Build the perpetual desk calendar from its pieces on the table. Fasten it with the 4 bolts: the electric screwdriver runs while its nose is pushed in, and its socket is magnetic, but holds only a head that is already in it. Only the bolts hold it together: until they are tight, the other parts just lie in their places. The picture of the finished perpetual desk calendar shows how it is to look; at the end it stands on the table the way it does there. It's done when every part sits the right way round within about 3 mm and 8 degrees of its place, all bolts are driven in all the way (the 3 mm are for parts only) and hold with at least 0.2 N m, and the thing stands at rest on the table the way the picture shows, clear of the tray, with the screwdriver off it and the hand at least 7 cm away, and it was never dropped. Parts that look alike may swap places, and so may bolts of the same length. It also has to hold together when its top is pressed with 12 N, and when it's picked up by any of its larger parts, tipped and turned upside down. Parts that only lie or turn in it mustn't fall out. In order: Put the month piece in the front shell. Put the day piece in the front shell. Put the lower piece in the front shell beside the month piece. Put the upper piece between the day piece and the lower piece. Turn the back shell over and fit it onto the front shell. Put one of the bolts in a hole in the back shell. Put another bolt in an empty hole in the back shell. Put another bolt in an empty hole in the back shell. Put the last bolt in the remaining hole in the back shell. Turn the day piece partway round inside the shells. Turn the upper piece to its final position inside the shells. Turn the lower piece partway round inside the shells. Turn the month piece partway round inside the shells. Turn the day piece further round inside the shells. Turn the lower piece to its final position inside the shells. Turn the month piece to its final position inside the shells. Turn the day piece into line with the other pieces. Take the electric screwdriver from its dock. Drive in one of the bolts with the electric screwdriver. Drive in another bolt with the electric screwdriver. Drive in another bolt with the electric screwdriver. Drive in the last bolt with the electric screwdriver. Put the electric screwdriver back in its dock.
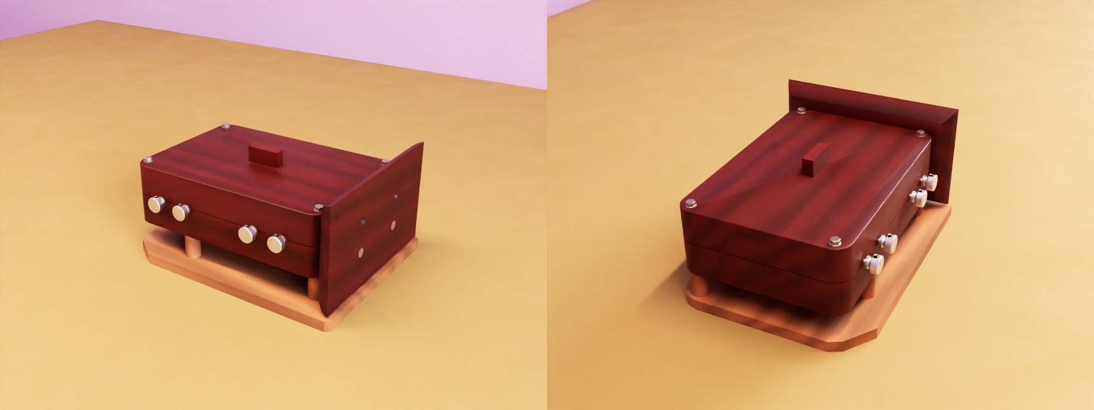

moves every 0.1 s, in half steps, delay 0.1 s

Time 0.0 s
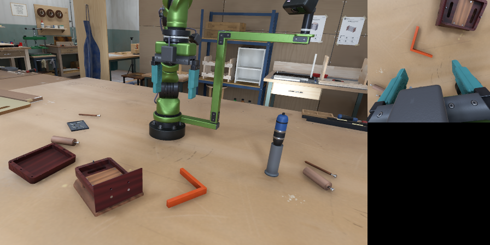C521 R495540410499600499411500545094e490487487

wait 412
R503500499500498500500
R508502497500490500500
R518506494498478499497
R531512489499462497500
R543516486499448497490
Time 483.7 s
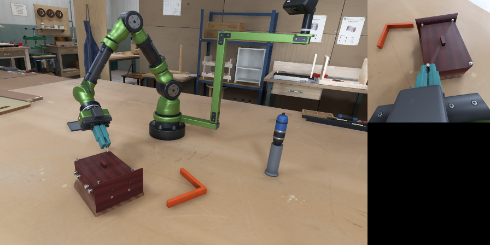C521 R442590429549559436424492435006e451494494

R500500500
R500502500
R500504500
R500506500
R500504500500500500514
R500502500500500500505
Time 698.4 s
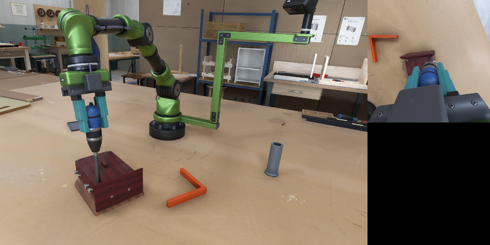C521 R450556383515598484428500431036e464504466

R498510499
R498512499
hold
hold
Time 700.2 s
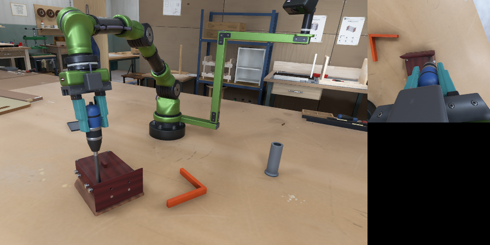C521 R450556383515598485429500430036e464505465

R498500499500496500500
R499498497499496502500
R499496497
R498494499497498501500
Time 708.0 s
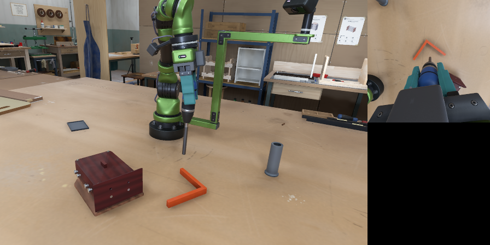C521 R509543406517598497483499401036e483489483

R598494539501474498500
R597494537501472498500
R595496538501472498500
R594496540501472498500
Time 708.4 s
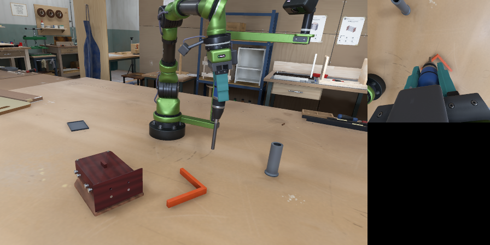C521 R531542414519598501504500400036e488488485

R594496540501472498500
R599498538501472498500
R611500540499474497500
R617502543500476496500
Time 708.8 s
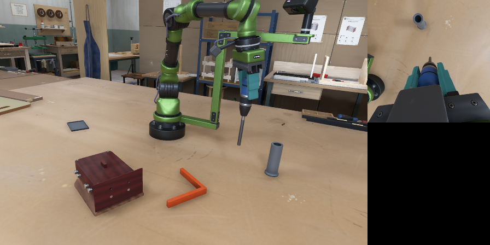C521 R552542423519598505525500403036e494489482

R616504545500478496500
R604504542501484498500
R587504535500492500500
R563504525501496498500
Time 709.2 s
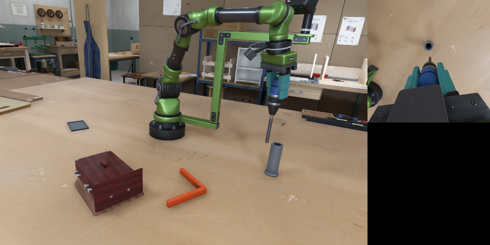C521 R576543432519598508538500408036e504494477

R541504515
R521508507
R507514503
R502522501
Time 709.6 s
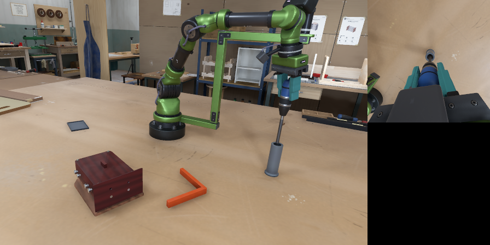C521 R584545435520598508539500408036e510497475

R501530498
R501540498
R500546500
R500548500
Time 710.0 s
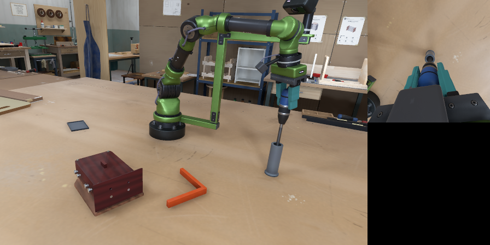C521 R585553435520598508539500408036e509497475

R499548502
R497548501
R498546499
R498540499
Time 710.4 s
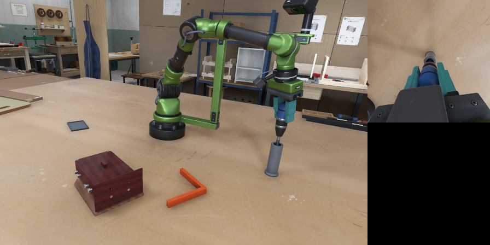C521 R584564435520598509539500408036e509498473

R500530500
R500522500
R500516500
R500512500
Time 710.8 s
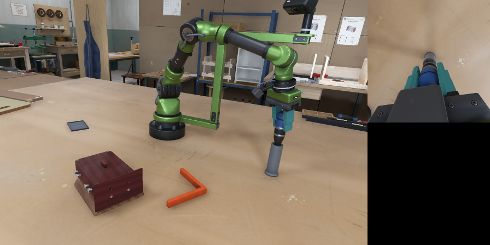C521 R584571435520598508539500408036e509499472

R499510502
R498508499
R498504499
hold
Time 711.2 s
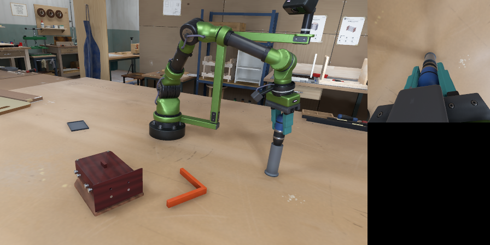C521 R585573435521597509540500408036e509499471

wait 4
R499502497499500502518
hold
hold
hold
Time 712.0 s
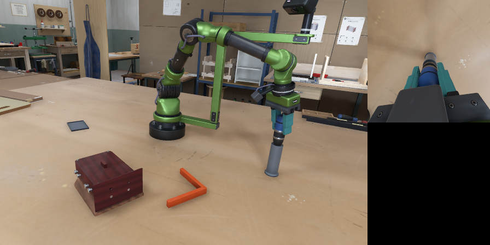C521 R585573435520597509540500408036e509500471

hold
R501500503
hold
hold
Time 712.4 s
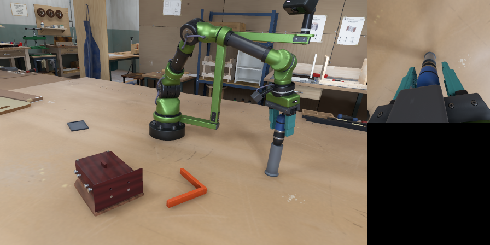C521 R584573435520598508539500408054e509500471

hold
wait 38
R500498500
R500492500
R500478500498500499503
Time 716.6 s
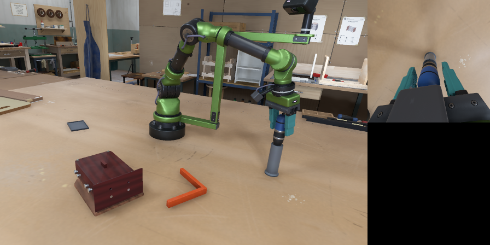C521 R584573435520598509539500408054e509499471

R500464500
R499452502500500500505
R501442503
R501440503
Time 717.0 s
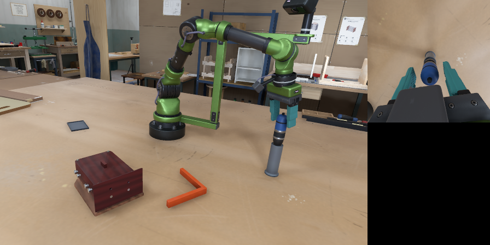C521 R584564436520598508539499408059e508498473

R499446502
R496456500500500500503
R488468497
R473482493
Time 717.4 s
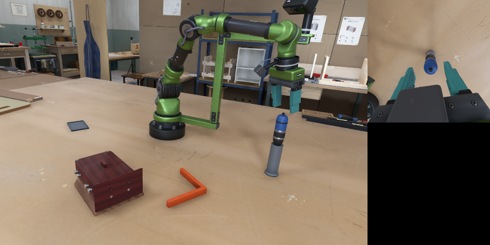C521 R584553436520598508539499408062e508496475

R455492488
R437494484
R425492481
R422494480502506501503
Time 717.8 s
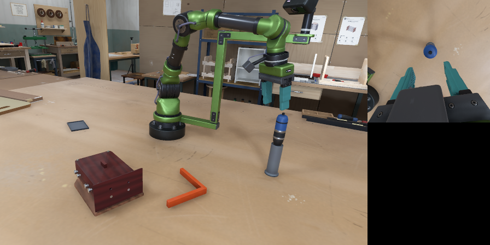C521 R573551433520598508539499408062e503493478

R420500479503514503500
R416508478504526506494
R411516475508540508500
R407522474509550508486
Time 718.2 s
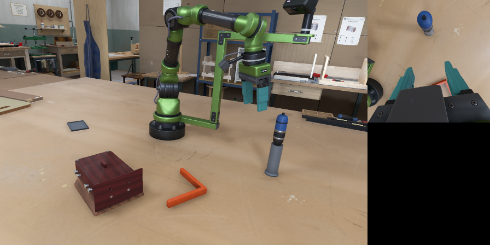C521 R554552428519598507525502403065e495489483

R402526469509556510500
R398528468509560510486
R398528470509562510500
R400528471507560509495
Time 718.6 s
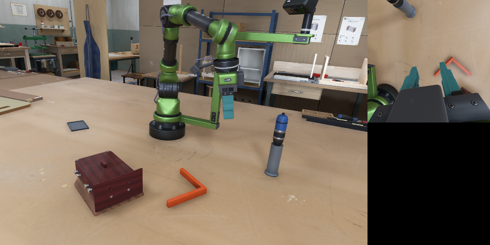C521 R533558422516599506482509402046e490487486

R400530471507560509500
R400530471507560509495
R401528467505560509500
R398528468505560509495
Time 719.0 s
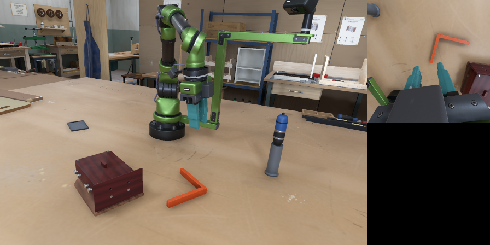C521 R511564415512599505440511421036e486488486

R400528471506560507500
R400528471504560506495
R400528471503560508500
R400528471503560508495
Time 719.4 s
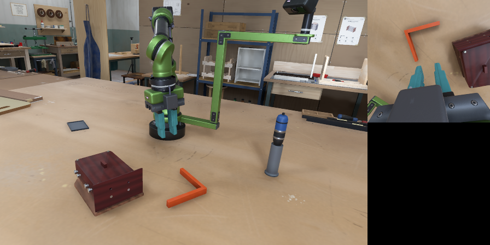C521 R489570409509599504411510456026e482490481

R397528467503560508500
R397530467501562507495
R398530468501562507500
R400528469501560507495
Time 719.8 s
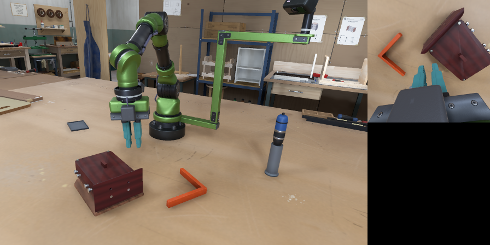C521 R467576402506600502400506502016e477495474

R398528468501560507500
R398528468500560506497
R398528468498560506500
R405528468498558506495
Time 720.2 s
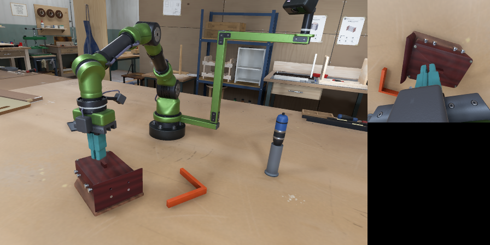C521 R444582395502600502411501546005e470503465

R412526472498552504500
R431524477498540504500
R453526487498526504500
R477532492499514502500
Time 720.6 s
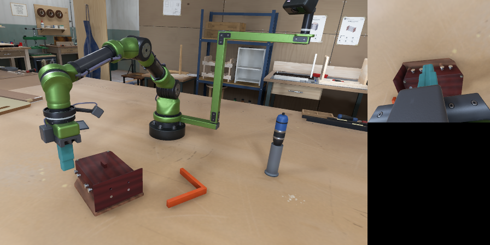C521 R427588390500600500432500574000e463514457

R491538496
R499534497498502499500
R503524499
R502512501
